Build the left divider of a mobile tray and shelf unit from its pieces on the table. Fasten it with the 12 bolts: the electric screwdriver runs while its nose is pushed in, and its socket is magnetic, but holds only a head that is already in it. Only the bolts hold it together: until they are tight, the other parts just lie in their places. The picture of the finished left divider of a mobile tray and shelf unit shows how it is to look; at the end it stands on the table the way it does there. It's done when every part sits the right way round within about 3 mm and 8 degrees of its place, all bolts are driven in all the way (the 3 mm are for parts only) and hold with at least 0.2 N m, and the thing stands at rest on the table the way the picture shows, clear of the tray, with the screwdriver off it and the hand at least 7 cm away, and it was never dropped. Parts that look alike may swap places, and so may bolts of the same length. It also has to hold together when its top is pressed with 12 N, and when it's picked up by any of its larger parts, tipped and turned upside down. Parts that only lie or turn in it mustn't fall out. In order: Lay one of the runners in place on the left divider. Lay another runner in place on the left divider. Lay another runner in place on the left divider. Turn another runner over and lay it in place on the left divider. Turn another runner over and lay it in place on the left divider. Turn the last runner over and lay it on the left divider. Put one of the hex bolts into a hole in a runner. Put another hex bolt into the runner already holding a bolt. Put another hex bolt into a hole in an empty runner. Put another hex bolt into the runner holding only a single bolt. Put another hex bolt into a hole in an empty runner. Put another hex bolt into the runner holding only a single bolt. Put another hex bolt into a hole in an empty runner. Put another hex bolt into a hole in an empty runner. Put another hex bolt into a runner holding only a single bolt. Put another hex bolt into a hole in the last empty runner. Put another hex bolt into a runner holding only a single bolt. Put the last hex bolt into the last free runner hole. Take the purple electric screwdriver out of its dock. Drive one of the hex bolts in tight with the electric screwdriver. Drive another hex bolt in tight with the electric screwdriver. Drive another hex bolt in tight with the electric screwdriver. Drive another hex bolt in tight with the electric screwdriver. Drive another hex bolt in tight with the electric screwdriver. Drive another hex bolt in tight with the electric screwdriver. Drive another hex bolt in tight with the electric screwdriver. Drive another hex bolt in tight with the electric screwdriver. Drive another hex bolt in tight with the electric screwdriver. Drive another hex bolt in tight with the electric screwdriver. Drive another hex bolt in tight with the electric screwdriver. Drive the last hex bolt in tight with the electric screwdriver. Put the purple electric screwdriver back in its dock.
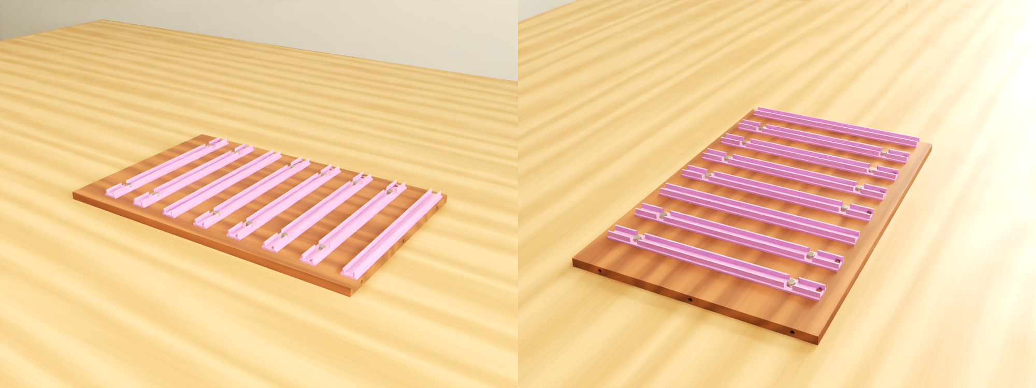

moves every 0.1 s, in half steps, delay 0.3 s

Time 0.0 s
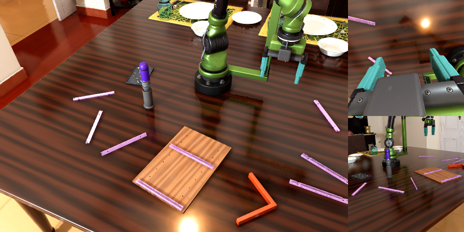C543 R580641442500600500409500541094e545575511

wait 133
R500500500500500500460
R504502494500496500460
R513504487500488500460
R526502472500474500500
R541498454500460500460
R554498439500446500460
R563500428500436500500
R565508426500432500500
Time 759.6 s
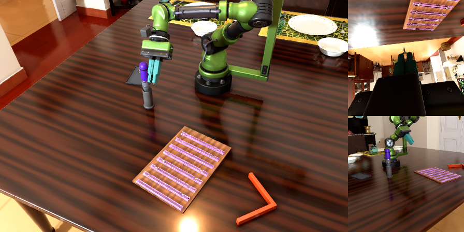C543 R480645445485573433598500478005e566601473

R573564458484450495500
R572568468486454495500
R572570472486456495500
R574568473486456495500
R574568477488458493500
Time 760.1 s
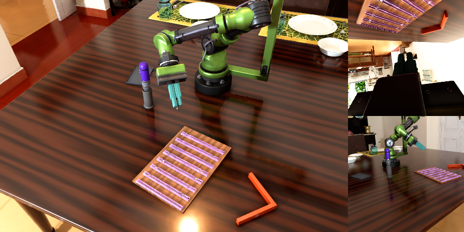C543 R498657431517562424598500521005e563600472

R569570482490460493500
R567574486491460491500
R565578488491462491500
R557570490492468494500
R547558493496474494500
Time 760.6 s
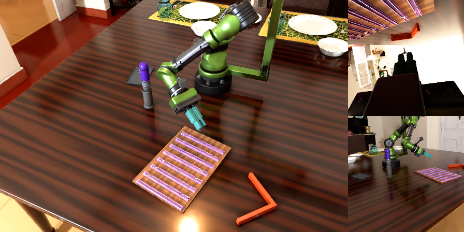C543 R520677423553550431579500561005e550600467

R530542496498482496500e492536475
R518526497498490498500
R508514499
hold
hold
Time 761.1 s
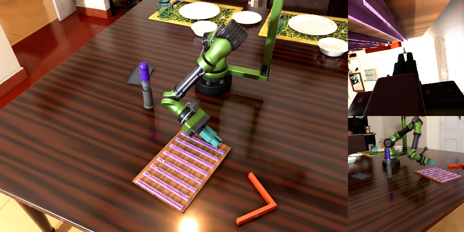C543 R533693421572542445561499579005e543611458

hold
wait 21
R500504500
R500506500
R500506500
R502506500
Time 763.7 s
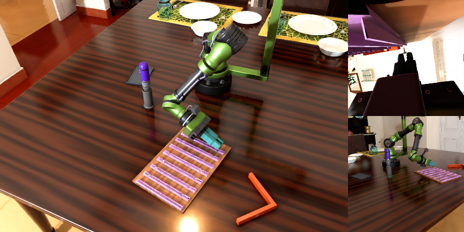C543 R534696421573542447559500581005e543613457

R502506498
R500506500
R500506500
hold
hold
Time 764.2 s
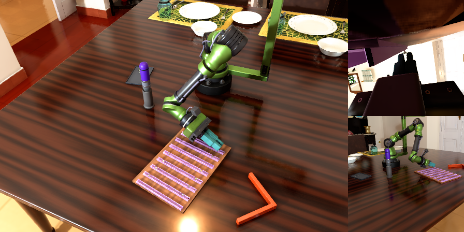C543 R535697420573542447559500581005e543614457

hold
hold
hold
hold
hold
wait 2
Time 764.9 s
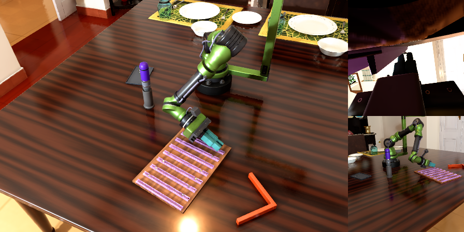C543 R535698420574541446559500581005e542614456

hold
hold
hold
R500502502
R498502502
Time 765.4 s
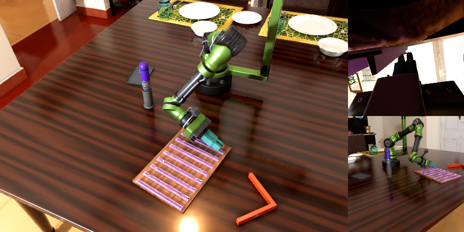C543 R535698420574541446559500581005e542614456

R498500504
hold
R498500504
hold
R500502502
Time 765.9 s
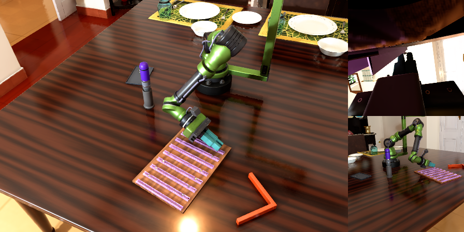C543 R534698421574542447559500581006e542614456

R500502500
hold
R502504498
hold
hold
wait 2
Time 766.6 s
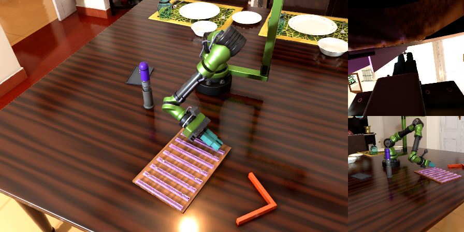C543 R534698421573542446559500581006e542614456

hold
hold
hold
hold
hold
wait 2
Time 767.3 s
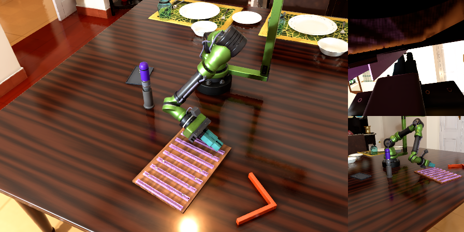C543 R534698421573542447559500581006e542615456

hold
R498502498
R498504498
R498506500
hold
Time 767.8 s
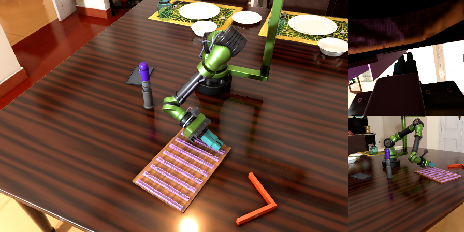C543 R534698421573542447559500581006e542615456

R500502500
hold
hold
hold
hold
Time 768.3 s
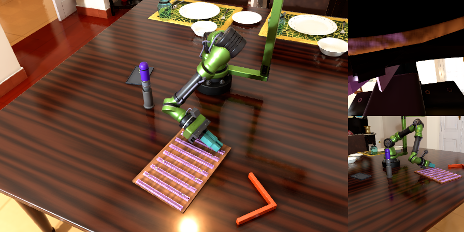C543 R534699421574542447559500581006e541615456

hold
hold
hold
hold
hold
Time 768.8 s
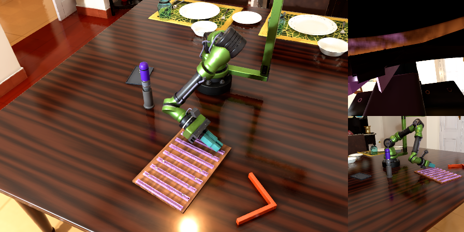C543 R534699421574542447559500581006e542615456

hold
hold
R500504498
hold
hold
